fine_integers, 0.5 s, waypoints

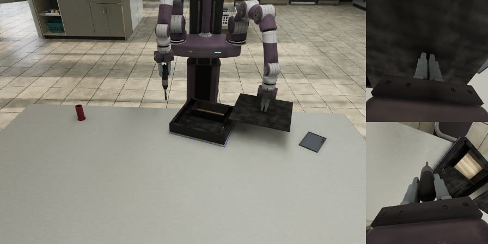R 398 -230 287, 0 0 -100, -44 90 0, 35. L 485 311 132, 0 1 -100, 34 94 1, 7. Base. Camera 1721 -80 877, -82 -3 -56, -4 100 0
39766,-23015,28658,-7076,30590,35,3480,48492,31148,13217,5364,30935,96,747,0,0,0

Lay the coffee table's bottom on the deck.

39746,-23086,28763,-7075,30590,25,2490,46899,11520,12867,5549,30983,58,0,4,22,6
